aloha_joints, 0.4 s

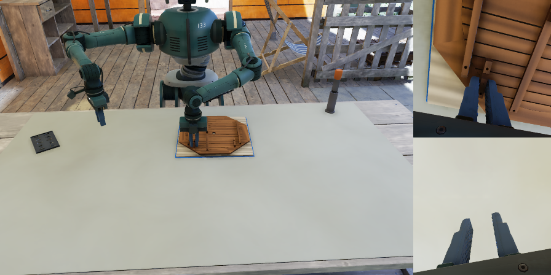R joints 94 62 -100 92 -88 84 -90, 481 -364 143, 0 0 -100, -87 -50 0, 28. L joints 76 10 -93 70 -102 80 -120, 503 10 30, 0 0 -100, 4 100 0, 10. Torso joints 356. Base. Camera 1610 23 793, -83 3 -55, 5 100 -1
[1.319, 0.169, -1.627, 1.228, -1.773, 1.397, -2.097, 0.10, 1.647, 1.087, -1.737, 1.611, -1.538, 1.469, -1.576, 0.25, 0.356, 0.000, 0.000, 0.000]

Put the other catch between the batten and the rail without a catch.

[1.324, 0.170, -1.625, 1.233, -1.770, 1.402, -2.094, 0.20, 1.647, 1.088, -1.737, 1.611, -1.538, 1.469, -1.576, 0.25, 0.356, 0.000, 0.000, 0.000]
